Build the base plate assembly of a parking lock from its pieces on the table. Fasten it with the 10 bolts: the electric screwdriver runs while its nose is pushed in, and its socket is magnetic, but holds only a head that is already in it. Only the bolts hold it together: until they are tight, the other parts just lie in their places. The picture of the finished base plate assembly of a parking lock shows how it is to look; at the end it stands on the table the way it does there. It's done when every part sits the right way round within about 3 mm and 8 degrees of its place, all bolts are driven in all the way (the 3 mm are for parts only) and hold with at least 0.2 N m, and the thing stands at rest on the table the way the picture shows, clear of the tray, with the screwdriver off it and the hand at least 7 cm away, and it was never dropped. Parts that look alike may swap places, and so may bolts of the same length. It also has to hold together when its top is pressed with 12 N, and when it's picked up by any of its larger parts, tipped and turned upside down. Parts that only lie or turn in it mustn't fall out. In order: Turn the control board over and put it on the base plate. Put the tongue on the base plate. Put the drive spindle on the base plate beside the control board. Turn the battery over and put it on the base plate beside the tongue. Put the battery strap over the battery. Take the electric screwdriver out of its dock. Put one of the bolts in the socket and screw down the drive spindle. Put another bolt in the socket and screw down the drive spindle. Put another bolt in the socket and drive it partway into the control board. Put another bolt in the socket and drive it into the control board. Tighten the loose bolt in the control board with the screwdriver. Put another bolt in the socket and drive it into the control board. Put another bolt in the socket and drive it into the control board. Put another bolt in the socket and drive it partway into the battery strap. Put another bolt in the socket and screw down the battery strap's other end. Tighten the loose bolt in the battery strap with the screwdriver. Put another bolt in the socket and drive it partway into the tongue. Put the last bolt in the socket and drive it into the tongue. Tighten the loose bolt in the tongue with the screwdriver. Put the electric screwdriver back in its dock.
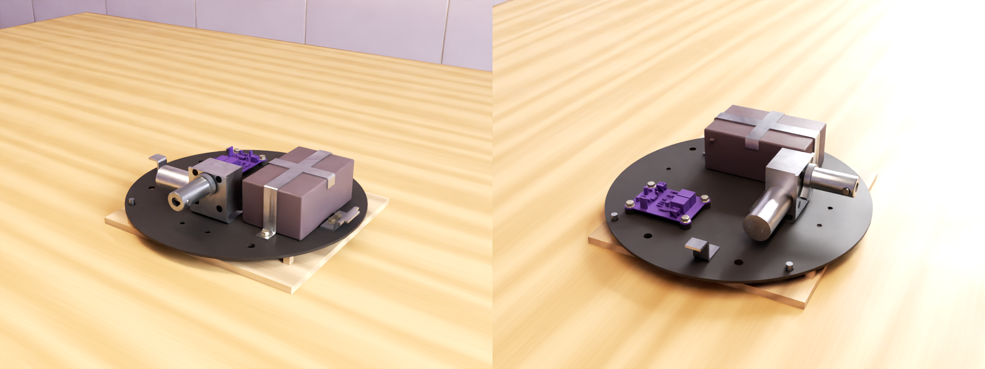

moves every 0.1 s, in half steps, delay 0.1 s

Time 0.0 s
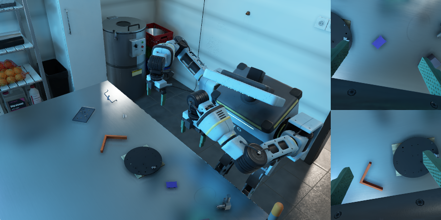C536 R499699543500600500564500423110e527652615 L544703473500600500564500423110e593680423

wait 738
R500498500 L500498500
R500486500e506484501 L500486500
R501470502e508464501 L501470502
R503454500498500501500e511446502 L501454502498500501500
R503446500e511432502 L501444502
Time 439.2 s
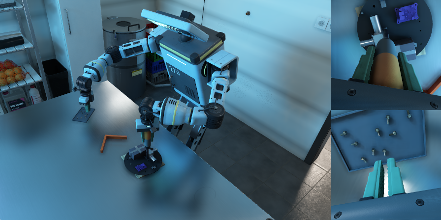C536 R388765595500600499518501598008e425691660 L491734498502600500401502483034e567681489

hold
L500512500
hold
hold
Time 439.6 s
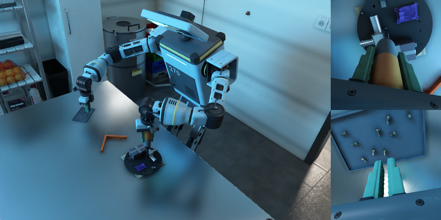C536 R388765595500600499518501598008e425691660 L491734498502600500401502483034e567681489

hold
hold
hold
hold
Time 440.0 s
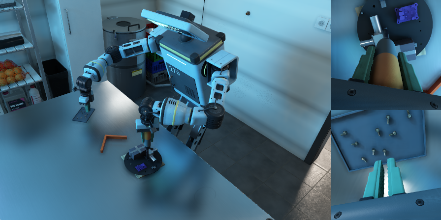C536 R388765595500600499518501598008e425691661 L491734498502600500401502483034e567681489

hold
hold
L501512502
hold
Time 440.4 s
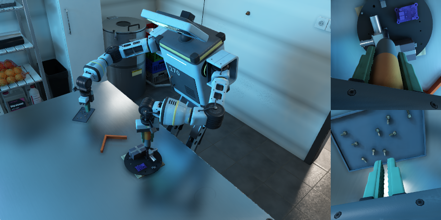C536 R388765595500600499518501598008e425691661 L491734498502600500401502483034e567681489

hold
hold
hold
hold
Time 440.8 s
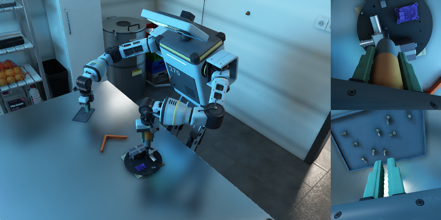C536 R388765595500600499518501598008e425691661 L491734498501600500401501483034e567681489

hold
hold
L500512500
hold
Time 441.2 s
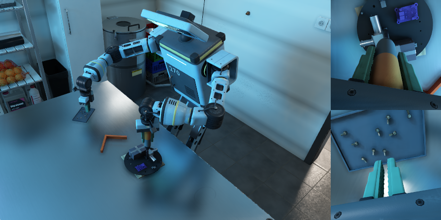C536 R388765595500600499518501598008e425691661 L491734498501600500401501483034e567681489

hold
hold
hold
hold
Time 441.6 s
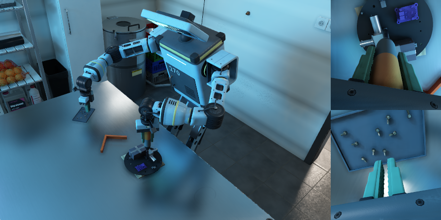C536 R388765595500600499518501598008e425691661 L491734498502600500401502483034e567681489

hold
hold
L501512502
hold
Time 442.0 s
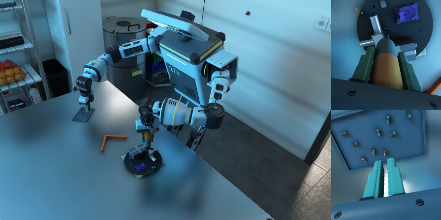C536 R388765595500600499518501598008e425691661 L491735498502600500401502483034e567681489

hold
hold
L500512500
hold
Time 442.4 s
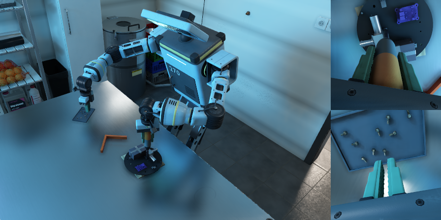C536 R388764595500600499518501598008e425691661 L491735498501600500402501482034e567681489

hold
hold
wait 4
Le493628538
hold
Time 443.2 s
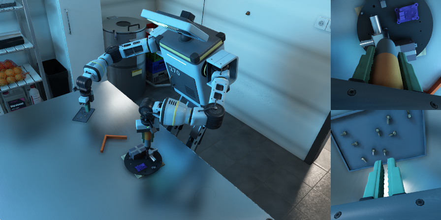C536 R388764595500600499518501598008e425691661 L491734498502600500401502483034e567681489

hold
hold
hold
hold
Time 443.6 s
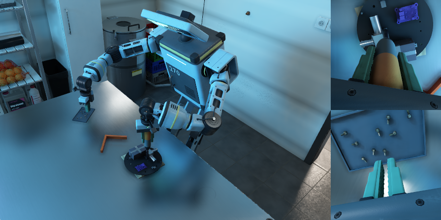C536 R388764595500600499518501598008e425691661 L491735498501600500401501483034e566697493

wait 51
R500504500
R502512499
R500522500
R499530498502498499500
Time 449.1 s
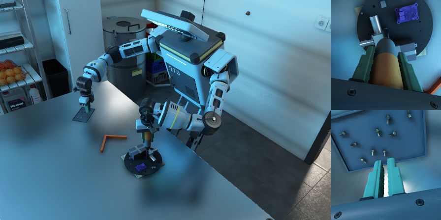C536 R388766595500600499518501598008e425692660 L491735498501600500401501483034e566697493

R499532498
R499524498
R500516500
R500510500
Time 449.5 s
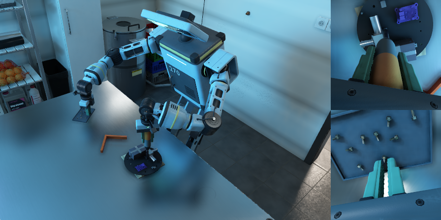C536 R388771595500600500518500598008e426695658 L491735498501600500401502483034e566697493

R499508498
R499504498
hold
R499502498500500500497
